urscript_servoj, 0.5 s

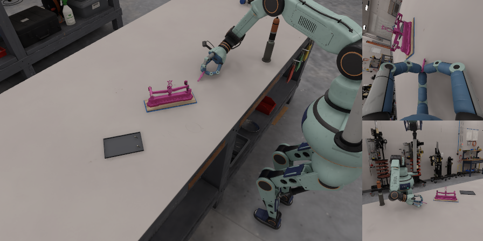R joints 20 67 69 68 80 35, 558 14 30, 10 91 -40, -6 -39 -92, 7, tips 0 -12 133, 10 6 132, -10 5 133. Torso joints 253. Base. Camera -11 951 836, 42 -55 -73, -80 -60 -1
servoj([0.3509, 1.1770, 1.2069, 1.1815, 1.4039, 0.6041])
rq_move(242)
set_thumb([0.000, -0.012, 0.133])
set_index([0.010, 0.006, 0.132])
set_middle([-0.010, 0.005, 0.133])
set_torso([0.253])
set_base([0.000, 0.000, 0.0000])

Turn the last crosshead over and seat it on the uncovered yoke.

servoj([0.3278, 1.1058, 1.2724, 1.0929, 1.2523, 0.6422])
set_middle([-0.009, 0.005, 0.132])
